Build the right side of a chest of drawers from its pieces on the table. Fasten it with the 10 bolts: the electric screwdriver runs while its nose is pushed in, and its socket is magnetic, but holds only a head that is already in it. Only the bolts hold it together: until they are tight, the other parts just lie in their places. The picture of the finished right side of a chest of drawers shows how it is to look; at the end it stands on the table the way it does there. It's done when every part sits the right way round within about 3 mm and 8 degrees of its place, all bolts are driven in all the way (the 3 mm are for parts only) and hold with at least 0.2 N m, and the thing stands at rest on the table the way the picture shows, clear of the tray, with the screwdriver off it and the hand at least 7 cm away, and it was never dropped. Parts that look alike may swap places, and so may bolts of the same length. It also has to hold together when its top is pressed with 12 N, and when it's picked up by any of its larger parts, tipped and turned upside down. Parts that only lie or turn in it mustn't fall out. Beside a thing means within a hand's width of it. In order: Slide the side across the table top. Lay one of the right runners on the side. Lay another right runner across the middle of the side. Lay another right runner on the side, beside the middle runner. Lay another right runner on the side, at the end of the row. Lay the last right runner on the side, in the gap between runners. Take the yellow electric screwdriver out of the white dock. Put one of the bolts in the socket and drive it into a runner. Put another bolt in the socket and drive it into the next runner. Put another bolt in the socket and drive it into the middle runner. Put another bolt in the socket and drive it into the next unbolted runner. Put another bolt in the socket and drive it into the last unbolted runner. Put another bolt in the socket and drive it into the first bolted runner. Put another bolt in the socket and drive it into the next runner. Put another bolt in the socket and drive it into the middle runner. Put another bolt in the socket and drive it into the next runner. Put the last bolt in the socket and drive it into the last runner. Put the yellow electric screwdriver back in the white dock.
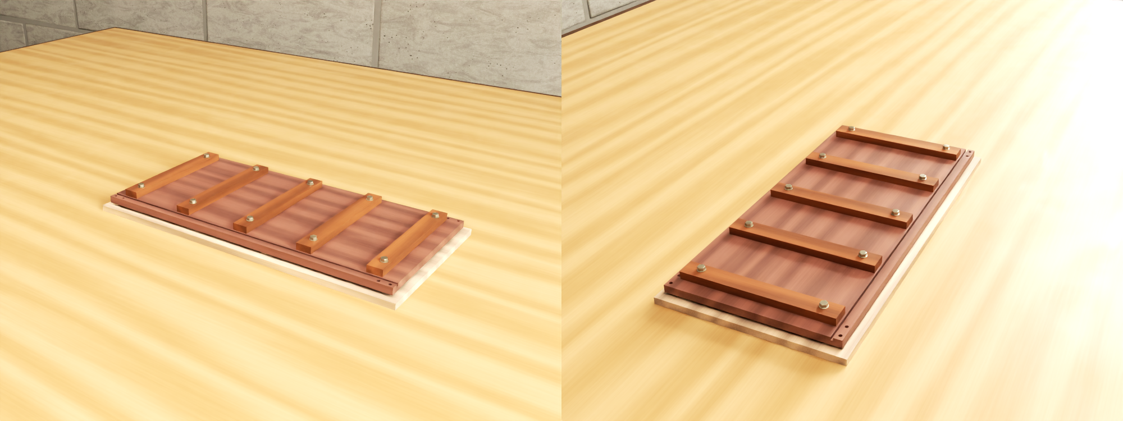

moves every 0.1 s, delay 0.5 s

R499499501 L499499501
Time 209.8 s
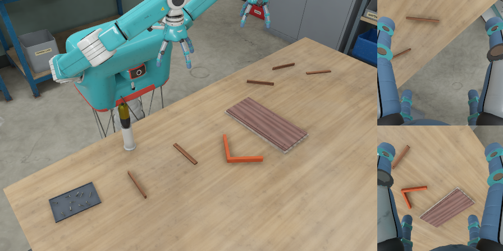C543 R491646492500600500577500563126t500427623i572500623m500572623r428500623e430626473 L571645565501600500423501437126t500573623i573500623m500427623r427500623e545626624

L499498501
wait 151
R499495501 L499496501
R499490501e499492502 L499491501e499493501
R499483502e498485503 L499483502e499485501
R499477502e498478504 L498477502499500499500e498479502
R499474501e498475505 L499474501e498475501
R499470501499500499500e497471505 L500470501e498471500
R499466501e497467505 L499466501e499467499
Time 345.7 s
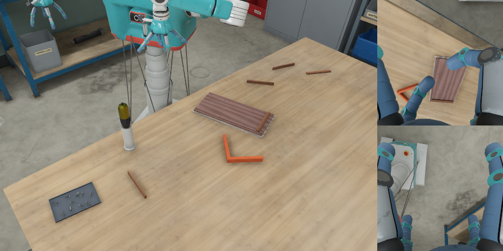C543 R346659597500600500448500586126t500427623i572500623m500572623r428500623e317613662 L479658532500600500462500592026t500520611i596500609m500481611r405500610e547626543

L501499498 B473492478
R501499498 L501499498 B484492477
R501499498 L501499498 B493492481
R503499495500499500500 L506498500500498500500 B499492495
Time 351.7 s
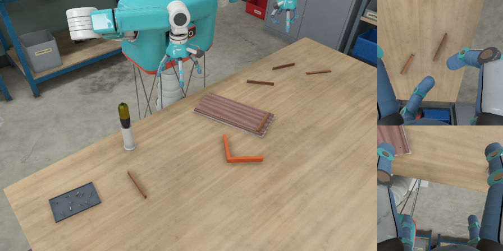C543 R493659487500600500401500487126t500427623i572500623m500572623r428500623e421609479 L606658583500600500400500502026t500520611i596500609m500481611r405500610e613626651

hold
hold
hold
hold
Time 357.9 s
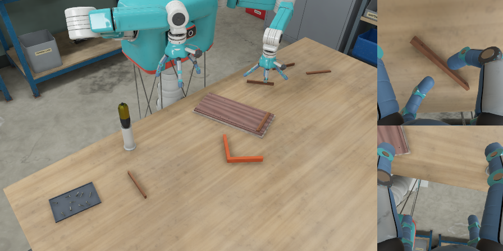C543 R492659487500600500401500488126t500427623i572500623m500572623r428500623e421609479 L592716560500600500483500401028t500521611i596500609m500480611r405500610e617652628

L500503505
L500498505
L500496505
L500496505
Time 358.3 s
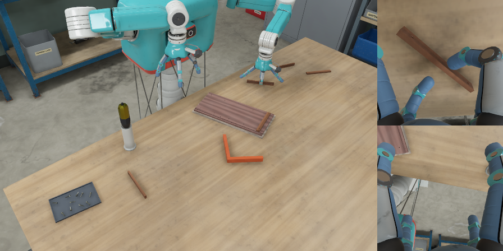C543 R492659487500600500401500488126t500427623i572500623m500572623r428500623e421609479 L588722564500600500480500402028t500521611i596500609m500480611r405500610e617655629

L500495505
L500492503
L501489500
L503485492
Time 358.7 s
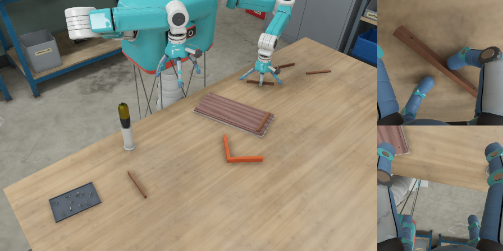C543 R492659487500600500401500488126t500427623i572500623m500572623r428500623e421609479 L589724565500600499480499402028t500521611i596500609m500480611r405500610e617656631

L506483486
L506486484
L505490487
L502494493
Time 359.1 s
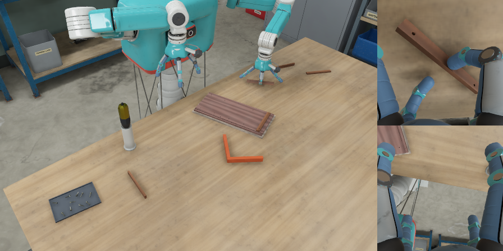C543 R492659487500600500401500488126t500427623i572500623m500572623r428500623e421609479 L589723567500600499480499402028t500521611i596500609m500480611r405500610e617655632

hold
hold
hold
hold
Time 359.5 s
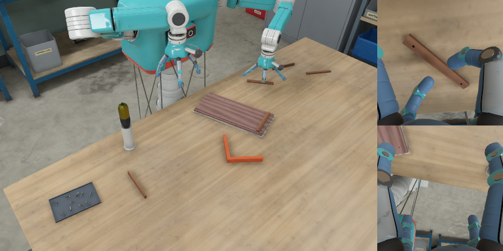C543 R492659487500600500401500488126t500427623i572500623m500572623r428500623e421609479 L591717562500600499480499402028t500521611i596500609m500480611r405500610e617653629

hold
hold
hold
hold
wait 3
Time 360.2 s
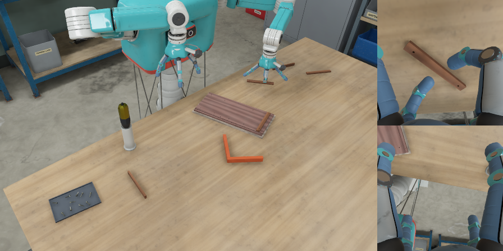C543 R492659487500600500401500488126t500427623i572500623m500572623r428500623e421609479 L592716560500600499480499402028t500521611i596500609m500480611r405500610e617652628

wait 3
L499499501t500499500m500501500
L497501505
L494504509
L492509512
L492513513
L495512509
L498508504
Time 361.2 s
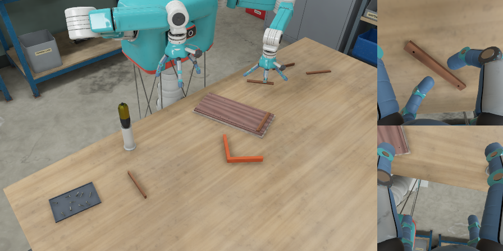C543 R492659487500600500401500488126t500427623i572500623m500572623r428500623e421609479 L592716560500600499480499402028t500521611i596500609m500480611r405500610e617652628

L499504501
hold
hold
hold
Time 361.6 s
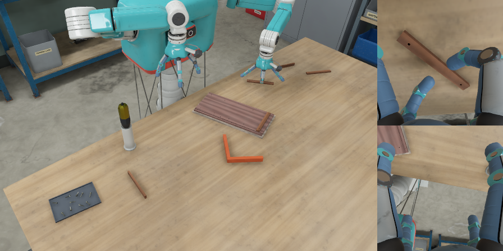C543 R492659487500600500401500488126t500427623i572500623m500572623r428500623e421609479 L589720564500600499480499402026t500520611i596500609m500481611r405500610e617654631

hold
hold
hold
hold
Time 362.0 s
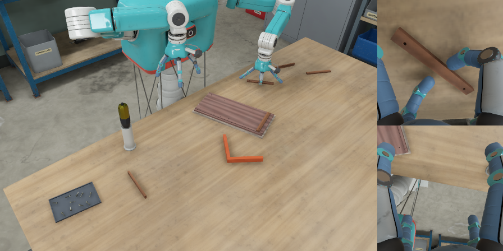C543 R492659487500600500401500488126t500427623i572500623m500572623r428500623e421609479 L589723565500600499480499402026t500520611i596500609m500481611r405500610e617656631

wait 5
L500500500
L500502500500499499500
L499503501
L499502501
L499501501
L499501501
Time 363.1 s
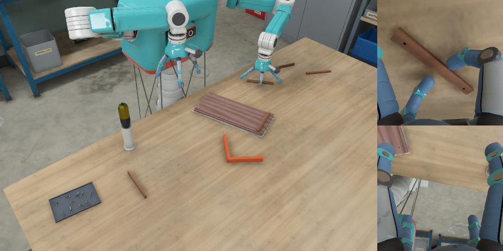C543 R492659487500600500401500488126t500427623i572500623m500572623r428500623e421609479 L589723565500600499480499402026t500520611i596500609m500481611r405500610e617656631

hold
L500500501
L500501501
L500499501
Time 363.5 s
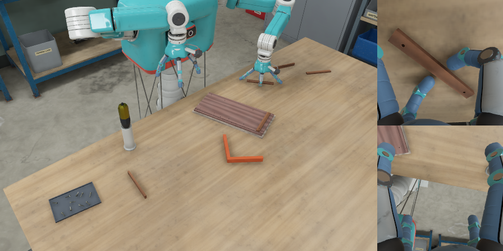C543 R492659487500600500401500488126t500427623i572500623m500572623r428500623e421609479 L588725565500600499480500402026t500520611i596500609m500481611r405500610e617657631

hold
Lm500499501
hold
hold
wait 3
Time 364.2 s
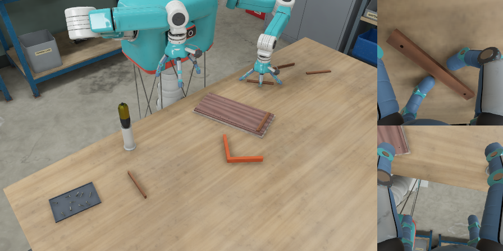C543 R492659487500600500401500488126t500427623i572500623m500572623r428500623e421609479 L588725565500600499480499402026t500520611i596500609m500481611r405500610e617657631

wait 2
L500500501m500500501
Lt500495500m500504500
hold
Lm500505500
Lt500496500m500504500r499500499
Lm500504501
Lt500496501m500504501
Lt500499499m500503499
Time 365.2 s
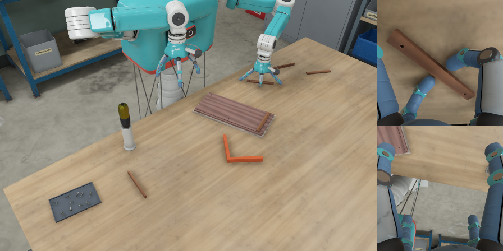C543 R492659487500600500401500488126t500427623i572500623m500572623r428500623e421609479 L588725565501600499480500402022t500517611i596500609m500482611r405500610e617657631

Lt500499498i497500503m500504497r502500501
Lt500499498i495500504r504500503
Lt500497499i494500505m500505498r505500504
Li495500504
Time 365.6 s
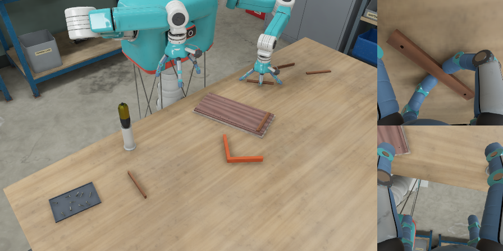C543 R492659487500600500401500488126t500427623i572500623m500572623r428500623e421609479 L589725565501600500481500402013t500513611i596500609m500486611r405500610e617657631

Li495500504r504500503
Li495500504r504500503
Lt500497498
Lr504500503
hold
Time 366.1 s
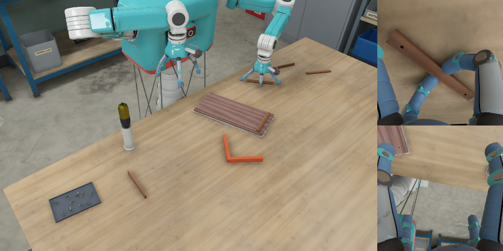C543 R492659487500600500401500488126t500427623i572500623m500572623r428500623e421609479 L588726565500600500480500402012t500513610i593500611m500488610r407500612e617657631

hold
hold
hold
hold
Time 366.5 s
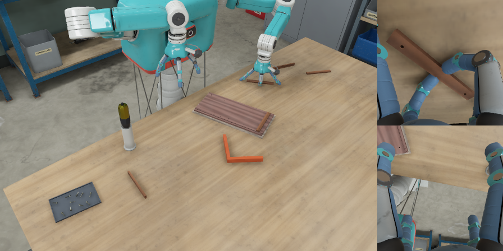C543 R492659487500600500401500488126t500427623i572500623m500572623r428500623e421609479 L588725565500600500480500402011t500512611i592500612m500488611r408500612e617657631

hold
hold
hold
hold
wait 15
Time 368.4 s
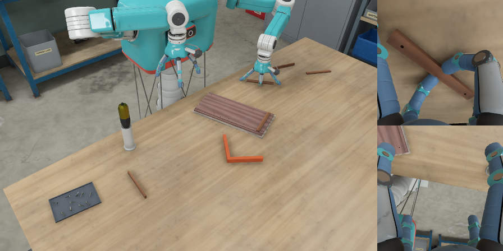C543 R492659487500600500401500488126t500427623i572500623m500572623r428500623e421609479 L588725565500600500480500402011t500512611i592500613m500488611r408500612e617657631

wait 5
L500497500
L500493500
L499485500499501500500
L498478497499503500500
L495473492500507500500
L491474486500512500500
L487479479500519500500
L484483474500523500500r497500498
L482485471500525500500
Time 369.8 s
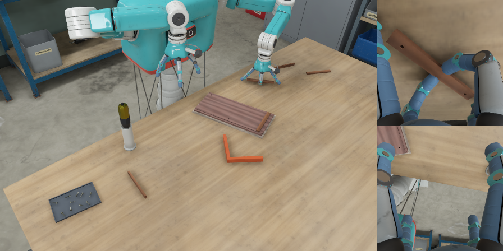C543 R492659487500600500401500488126t500427623i572500623m500572623r428500623e421609479 L588723565500600499480499402011t500512611i588500615m500488611r414500617e617656631

L482486470500526500500
L482486471500526500500
L482487471499526500500
L481488470499526500500
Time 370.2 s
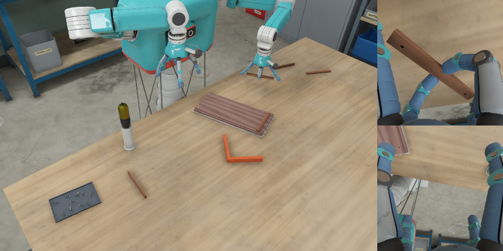C543 R492659487500600500401500488126t500427623i572500623m500572623r428500623e421609479 L585713560500600499463499407011t500512611i588500616m500488611r415500618e616652625

L481490470500527499500
L481493470500527499500
L481497470499526500500
L481501471499526500500
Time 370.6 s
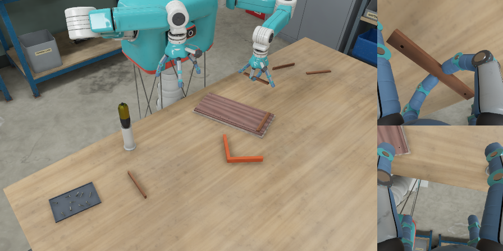C543 R492659487500600500401500488126t500427623i572500623m500572623r428500623e421609479 L577708547500600500431500428011t500512611i588500616m500488611r413500616e613651610

L482504471500526500500
L481506471500527500500
L481506471499527500500
L481506471499526500500
